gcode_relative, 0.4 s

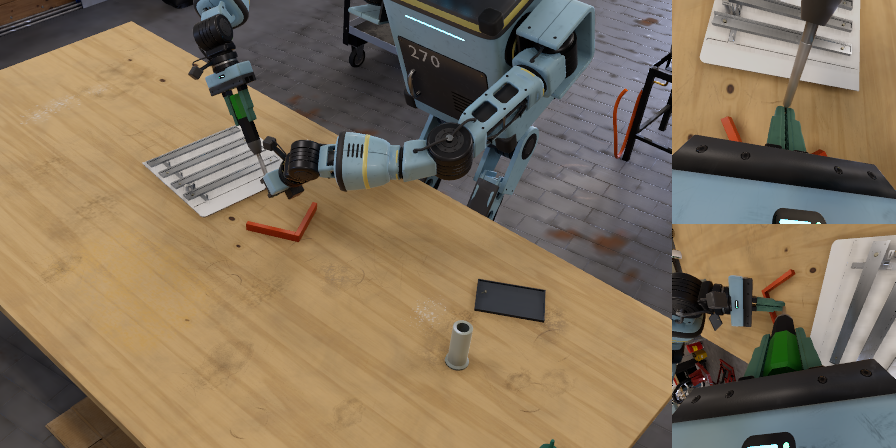R 509 -261 967, 10 59 -80, 24 -80 -56, 33. L 529 -143 826, -12 -60 -79, -98 18 1, 2. Base. Camera 1605 1013 2036, -58 -51 -64, -68 73 3

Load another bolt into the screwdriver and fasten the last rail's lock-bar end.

T1 G91 G1 X-0.3 Y0.1 Z-0.7 A0.2 B10.0 C-13.2 S0.1
T2 G91 G1 X0.0 Y0.0 Z0.0 A0.0 B0.0 C0.0 S0.0
